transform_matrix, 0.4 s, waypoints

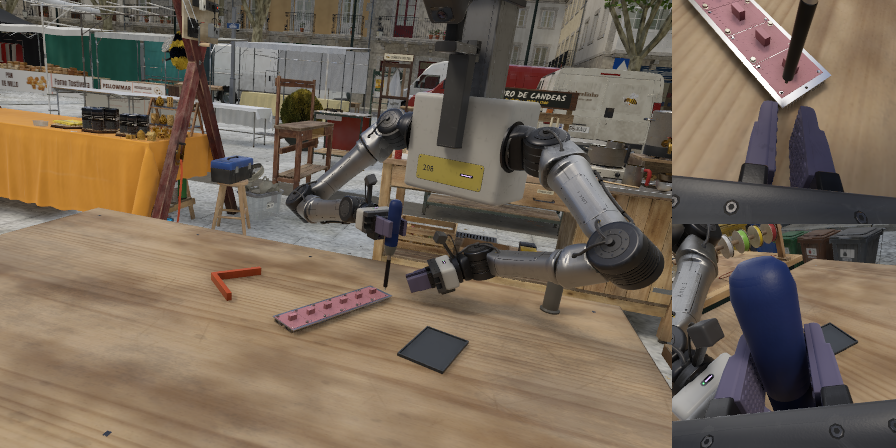R 364 45 189, 26 96 2, 96 -26 0, 31. L 317 85 53, 62 -67 -41, -73 -68 0, 14. Base. Camera 1240 689 501, -69 -66 -28, -71 70 9
right matrix: -0.002 0.964 0.265 0.364 -0.017 -0.265 0.964 0.045 1.000 -0.003 0.017 0.189; gripper: 0.031
left matrix: 0.279 -0.730 0.623 0.317 -0.299 -0.683 -0.667 0.085 0.913 0.000 -0.409 0.053; gripper: 0.014
base: 0.000 0.000 0.000

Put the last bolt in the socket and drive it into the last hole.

right matrix: -0.002 0.964 0.266 0.363 -0.017 -0.266 0.964 0.048 1.000 -0.002 0.017 0.187; gripper: 0.000
left matrix: 0.279 -0.730 0.623 0.327 -0.299 -0.683 -0.667 0.082 0.913 0.000 -0.409 0.055; gripper: 0.000
